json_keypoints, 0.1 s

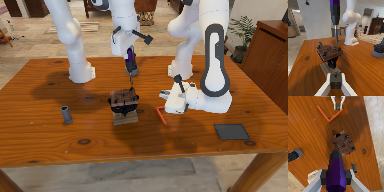R 443 -12 360, -3 6 -100, 92 -40 -5, 32. L 509 140 183, -42 -90 -9, -91 42 -1, 2. Camera 1118 3 669, -78 6 -63, 7 100 1
{"right": {"points": [446.6, -19.7, 479.2, 419.5, -1.8, 360.8, 467.2, -22.6, 358.2]}, "left": {"points": [559.1, 247.9, 193.5, 499.0, 144.1, 183.0, 518.6, 135.0, 183.1]}}

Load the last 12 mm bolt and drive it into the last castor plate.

{"right": {"points": [461.1, 14.3, 509.4, 438.5, 28.3, 390.4, 478.3, 10.8, 388.7]}, "left": {"points": [559.1, 247.8, 193.5, 499.2, 143.8, 183.0, 518.4, 134.9, 183.2]}}
